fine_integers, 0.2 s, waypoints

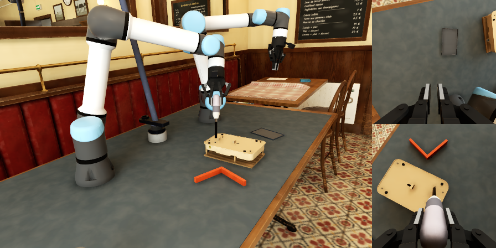R 334 61 991, 20 -37 -91, -89 -46 -1, 33. L 428 538 1092, -1 -26 -97, -29 -93 25, 11. Camera 913 -887 1257, -59 74 -32, 79 61 -6
33354,6066,99057,24464,-14976,5501,3313,42800,53840,109202,28527,-4162,467,1113

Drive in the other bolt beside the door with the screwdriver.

33569,5656,100652,25523,-15622,3326,2415,42803,53824,109243,28519,-4285,444,1113
